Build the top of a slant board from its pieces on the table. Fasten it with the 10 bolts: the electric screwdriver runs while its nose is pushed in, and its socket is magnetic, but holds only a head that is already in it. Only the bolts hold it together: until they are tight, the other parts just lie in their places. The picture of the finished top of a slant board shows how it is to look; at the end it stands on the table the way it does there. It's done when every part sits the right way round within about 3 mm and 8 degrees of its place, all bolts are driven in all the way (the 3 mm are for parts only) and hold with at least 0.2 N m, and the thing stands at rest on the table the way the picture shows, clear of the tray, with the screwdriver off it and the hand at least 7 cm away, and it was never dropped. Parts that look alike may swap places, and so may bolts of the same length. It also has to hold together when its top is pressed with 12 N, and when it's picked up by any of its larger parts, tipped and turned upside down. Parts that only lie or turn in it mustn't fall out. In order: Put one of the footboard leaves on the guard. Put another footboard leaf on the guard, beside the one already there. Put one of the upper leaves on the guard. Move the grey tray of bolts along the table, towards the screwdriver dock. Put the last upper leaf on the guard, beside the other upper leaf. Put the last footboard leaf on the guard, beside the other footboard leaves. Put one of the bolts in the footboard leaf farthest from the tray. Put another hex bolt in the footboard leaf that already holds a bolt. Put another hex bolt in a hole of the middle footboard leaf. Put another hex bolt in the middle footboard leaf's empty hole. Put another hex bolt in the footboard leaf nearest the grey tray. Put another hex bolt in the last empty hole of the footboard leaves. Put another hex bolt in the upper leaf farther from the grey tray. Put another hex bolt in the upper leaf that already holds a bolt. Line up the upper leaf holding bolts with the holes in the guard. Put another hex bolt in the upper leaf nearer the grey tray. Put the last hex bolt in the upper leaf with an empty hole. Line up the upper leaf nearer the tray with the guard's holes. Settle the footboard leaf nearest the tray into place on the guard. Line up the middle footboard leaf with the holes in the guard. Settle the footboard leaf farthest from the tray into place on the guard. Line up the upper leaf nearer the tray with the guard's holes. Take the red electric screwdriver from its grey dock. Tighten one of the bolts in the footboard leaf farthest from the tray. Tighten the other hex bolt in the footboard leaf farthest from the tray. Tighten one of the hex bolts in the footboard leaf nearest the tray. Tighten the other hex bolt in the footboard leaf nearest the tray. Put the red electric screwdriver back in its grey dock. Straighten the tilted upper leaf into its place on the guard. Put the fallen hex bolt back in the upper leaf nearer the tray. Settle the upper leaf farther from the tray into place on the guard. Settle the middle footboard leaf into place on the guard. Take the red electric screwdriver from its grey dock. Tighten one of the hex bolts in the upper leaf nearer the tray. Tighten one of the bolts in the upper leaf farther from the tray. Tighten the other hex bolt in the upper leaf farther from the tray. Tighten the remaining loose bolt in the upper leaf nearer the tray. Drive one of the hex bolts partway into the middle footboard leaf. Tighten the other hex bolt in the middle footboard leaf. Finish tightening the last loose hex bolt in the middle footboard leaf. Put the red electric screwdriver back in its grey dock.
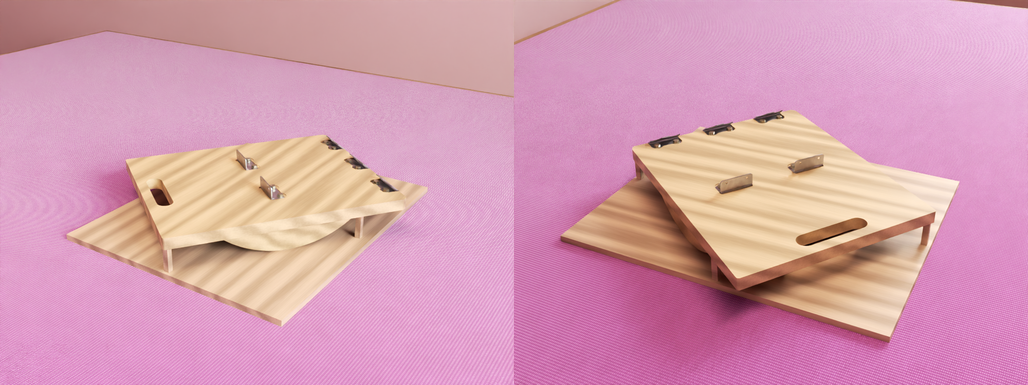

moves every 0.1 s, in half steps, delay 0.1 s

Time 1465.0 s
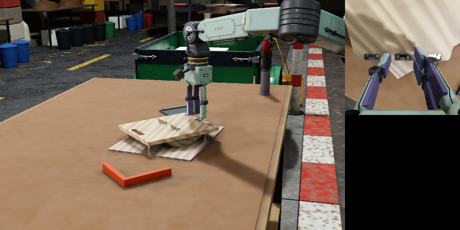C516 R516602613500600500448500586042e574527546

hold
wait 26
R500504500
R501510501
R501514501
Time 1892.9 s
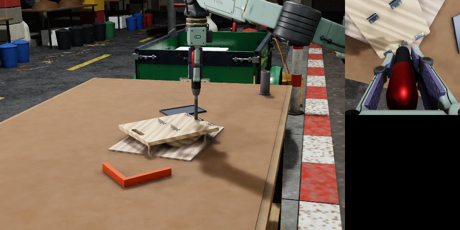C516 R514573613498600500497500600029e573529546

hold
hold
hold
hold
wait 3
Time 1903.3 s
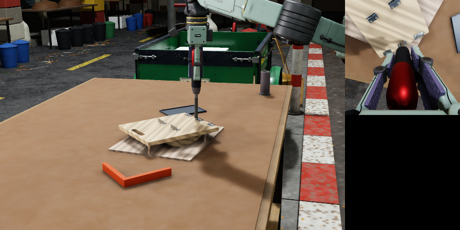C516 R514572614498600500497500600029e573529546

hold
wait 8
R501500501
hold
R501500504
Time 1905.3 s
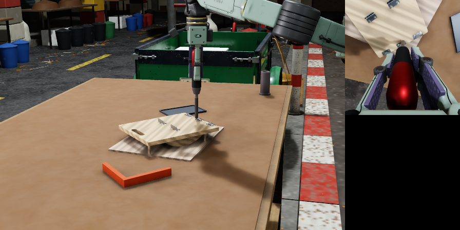C516 R515572615499600500497500600029e573529547

hold
hold
hold
hold
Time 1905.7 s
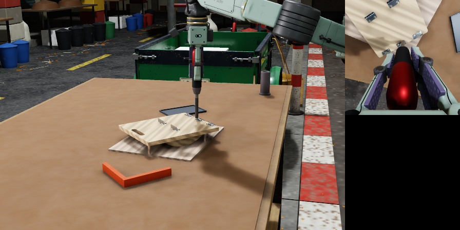C516 R515572615498600500497500600029e573529547

hold
hold
hold
hold
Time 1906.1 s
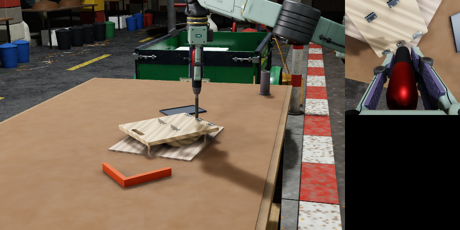C516 R515572615498600500497500600029e573528547

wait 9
R500496500
R500494500
R500494500
R500492500
R500490500
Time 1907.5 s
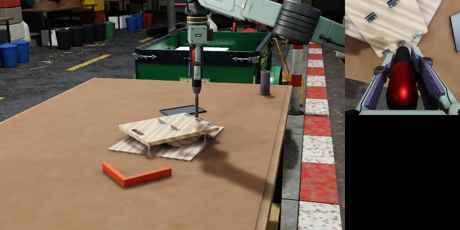C516 R515572615498600500497500600029e573528547

R501488499
R503486500
R511486500
R521488502
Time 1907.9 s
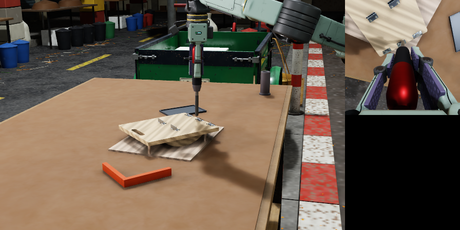C516 R515570615498600500497500600029e573527547

R524492502
R520494500
R511496500
hold
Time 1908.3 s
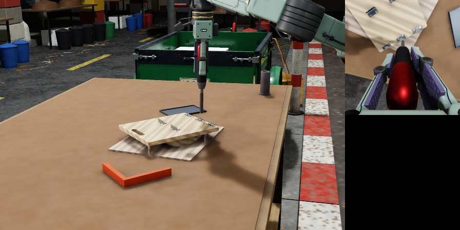C516 R519568615498600500497500600029e575526545

hold
hold
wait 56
R499498499
R486500497
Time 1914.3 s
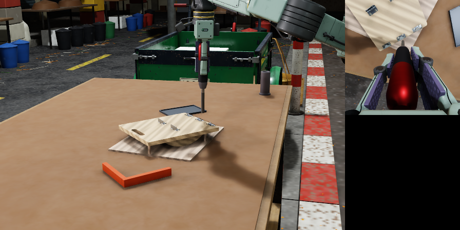C516 R520568615498600500497500600029e575526545

R472504494
R472512494
R480516494
R492510497
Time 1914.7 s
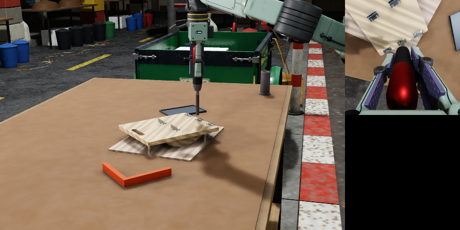C516 R515570614499600500496500600029e573527547

R499502499
hold
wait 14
R500500500
R499502499
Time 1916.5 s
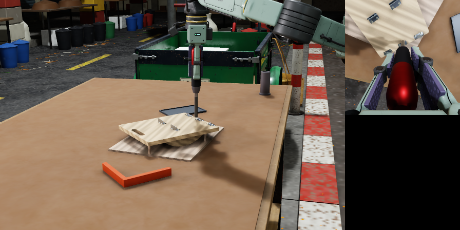C516 R514571614498600500497500600029e573528547

R499504501
R499502501
R500502500e497510500
R500502500
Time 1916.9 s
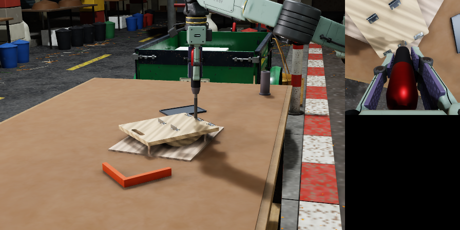C516 R514572614498600500497500600029e573528547

hold
hold
hold
hold
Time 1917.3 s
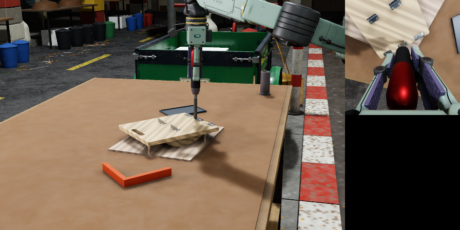C516 R514572614498600500496500600029e573529547

hold
hold
hold
hold
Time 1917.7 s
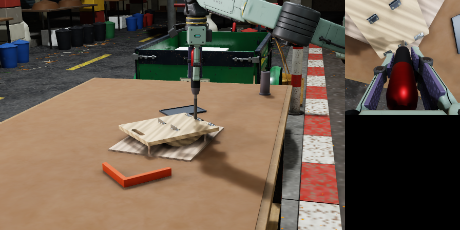C516 R514572614498600500497500600029e573529547

hold
R500500500
hold
R501500501
